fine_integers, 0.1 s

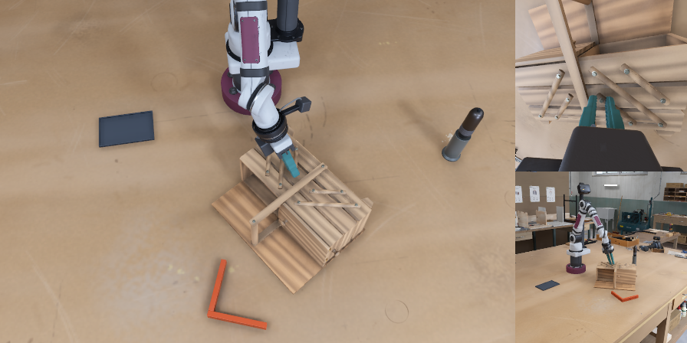R 349 53 146, 14 31 -94, -93 -30 -23, 13. Camera 879 -82 1090, -49 5 -87, 13 99 -1
34908,5322,14583,-22877,16196,916,1258

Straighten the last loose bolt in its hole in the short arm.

34922,5434,14323,-22878,16193,920,1258
